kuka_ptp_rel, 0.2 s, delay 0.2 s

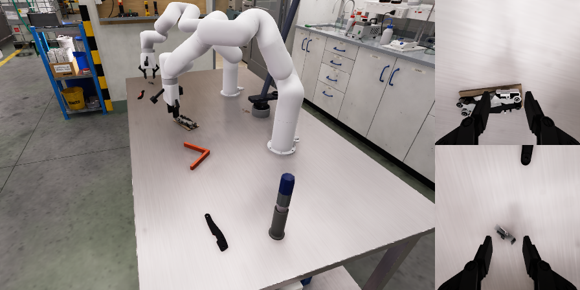R joints -9 50 -45 86 49 72 35, 537 -683 59, 7 25 -97, 98 -21 2, 48. L joints 25 29 19 106 -13 47 -115, 478 -43 74, 0 0 -100, 26 -97 0, 54. Camera 621 1123 645, -26 -79 -56, -95 31 0

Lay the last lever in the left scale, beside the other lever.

R: PTP_REL {A1 2.87, A2 -2.18, A3 0.57, A4 3.61, A5 -4.46, A6 -5.83, A7 -13.57}
R: GRIP(22.6)
